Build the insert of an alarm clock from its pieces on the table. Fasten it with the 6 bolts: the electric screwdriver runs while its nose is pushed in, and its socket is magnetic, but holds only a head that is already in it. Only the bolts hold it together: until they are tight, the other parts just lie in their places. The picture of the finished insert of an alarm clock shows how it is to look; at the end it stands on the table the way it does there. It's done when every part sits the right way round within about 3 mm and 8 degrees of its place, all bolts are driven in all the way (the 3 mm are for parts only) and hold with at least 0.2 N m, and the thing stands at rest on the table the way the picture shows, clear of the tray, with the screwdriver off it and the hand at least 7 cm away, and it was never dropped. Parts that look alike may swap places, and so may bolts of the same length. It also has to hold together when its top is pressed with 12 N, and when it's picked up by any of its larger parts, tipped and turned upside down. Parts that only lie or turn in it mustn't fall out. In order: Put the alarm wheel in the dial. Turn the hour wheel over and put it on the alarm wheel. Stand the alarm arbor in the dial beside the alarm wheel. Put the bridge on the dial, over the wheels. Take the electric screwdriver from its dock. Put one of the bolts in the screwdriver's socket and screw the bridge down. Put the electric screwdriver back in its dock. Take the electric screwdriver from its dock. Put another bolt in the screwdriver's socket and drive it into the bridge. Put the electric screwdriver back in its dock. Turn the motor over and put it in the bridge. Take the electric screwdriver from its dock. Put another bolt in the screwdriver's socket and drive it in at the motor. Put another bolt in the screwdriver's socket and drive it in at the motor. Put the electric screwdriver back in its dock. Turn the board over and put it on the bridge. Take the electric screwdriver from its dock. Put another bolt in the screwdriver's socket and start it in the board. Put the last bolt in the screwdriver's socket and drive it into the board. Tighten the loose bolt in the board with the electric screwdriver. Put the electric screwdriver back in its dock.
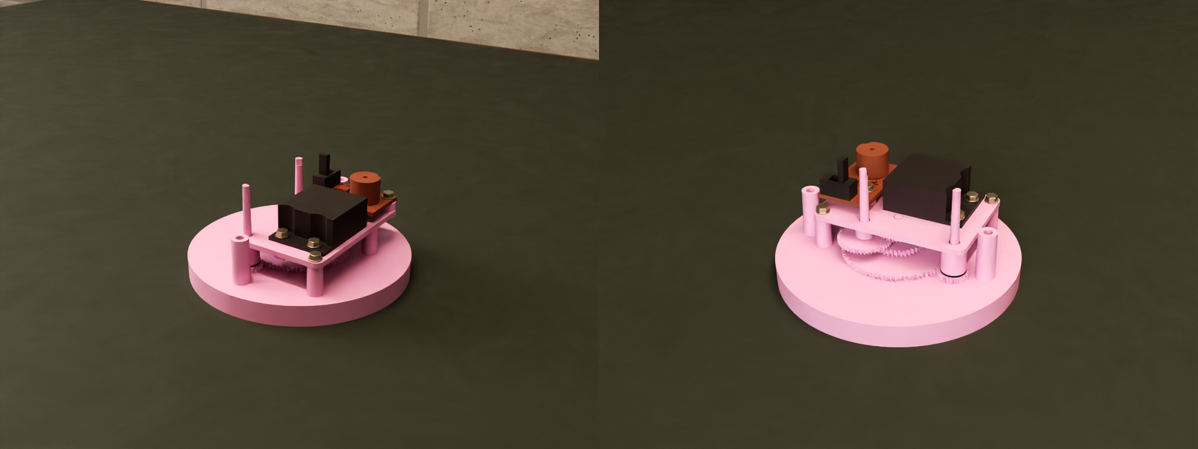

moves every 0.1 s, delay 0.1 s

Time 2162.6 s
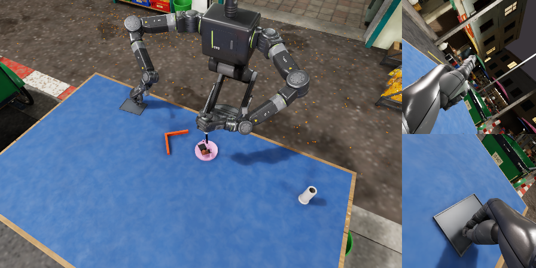C554 R403761498500600500400500495000t515543625i517550625m506544566r490541559l479541554e406676566 L493690418422481560559512580000t566405579i521456584m505465576r489467571l471457573e606678446

Rt500490500i499510501m500500506r500499505l500499502
Rt500489500i498513501m500500506r500500504l500500502
Rt500489500i498513501m500500504r500501503l500500502
Ri499512500r500500502
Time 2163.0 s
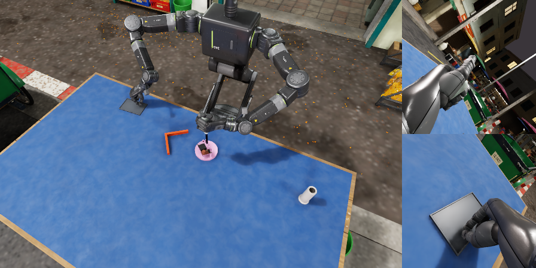C554 R403761498500600500400500495000t515535625i516556626m506544573r490540564l479540556e406676566 L493690418422481560559512580000t566405579i521456584m505465576r489467571l471457573e606678446

Rt500498500i499508499l500500502
Rt500501500i499506499l500500502
hold
Rt500504499i500500499
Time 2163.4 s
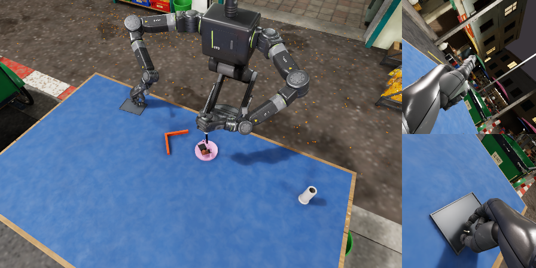C554 R403761498500600500400500495008t515531625i515564625m506544575r490540566l478539559e406676566 L493690418422481560559512580000t566405579i521456584m505465576r489467571l471457573e606678446

Rt501507498i501494499m500500497r500500498l501500498
Rr500500497
Rt500505499m500500497l501500497
R500500501i500498500m500500497r500500497l500500498
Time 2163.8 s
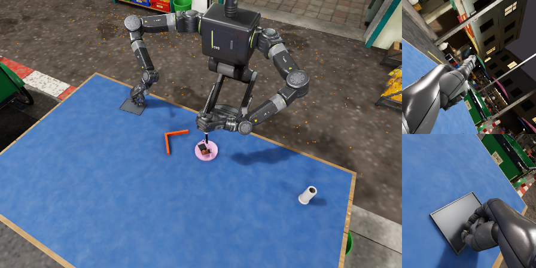C554 R403762498500600500400500495000t516537623i516559624m506544572r490540563l479539557e406676566 L493690418422481560559512580000t566405579i521456584m505465576r489467571l471457573e606678446

R500497501m500500497r500500497l500500498
R500500501m500500497l500500498
R500498501t499494501i499502501m500499503r500500503l500500502
R500494502m500499506r500500505l500499505
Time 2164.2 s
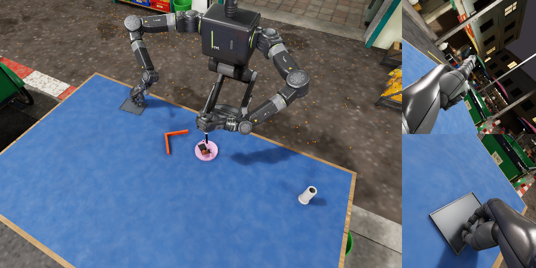C554 R403762499500600500400500495000t515537623i516558624m506544569r490540561l479540555e406676567 L493690418422481560559512580000t566405579i521456584m505465576r489467571l471457573e606678446

R501488505i499503501m500500505r500501504
R501484509r500500502l500500502e499492510
R501484509r500500501
R500486507
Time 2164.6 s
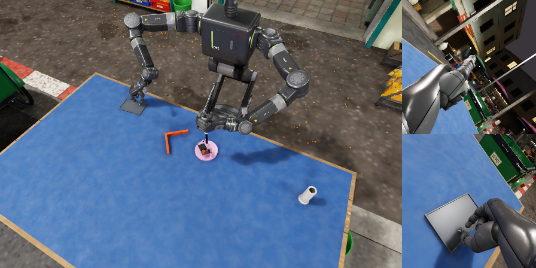C554 R403756501500600500400500495005t514532624i515561625m507544574r490540566l478539560e405674571 L493690418422481560559512580000t566405579i521456584m505465576r489467571l471457573e606678446

R500491504
hold
hold
hold
hold
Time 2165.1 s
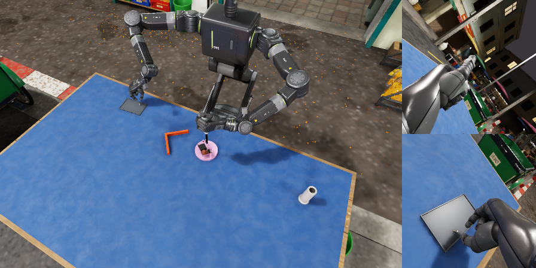C554 R403754502500600500400500495005t514532624i515561625m507544574r490540566l478539560e405673572 L493690418422481560559512580000t566405579i521456584m505465576r489467571l471457573e606678446

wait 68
Rt500496501i499505501
Rt500487503i499515503
Rt500471502i498527502
Rt501466500i499530500
Rt501469496i500527496
